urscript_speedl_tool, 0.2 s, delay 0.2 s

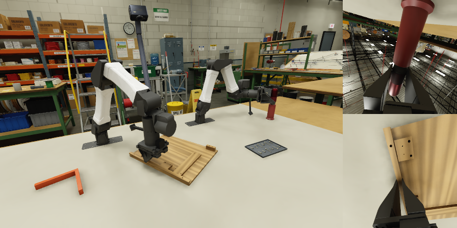R -119 377 540, -1 100 0, 61 0 79, 10. L 630 285 968, 89 0 -46, 46 2 89, 35. Camera 1161, -2 33 94, 100 5 0

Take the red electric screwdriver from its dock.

speedl(in_tool([0.000, 0.002, 0.004, 0.00, 0.00, 0.00]), a=5) # right
rq_move(236) # right
speedl(in_tool([0.000, 0.000, 0.000, 0.00, 0.00, 0.00]), a=5) # left
rq_move(170) # left
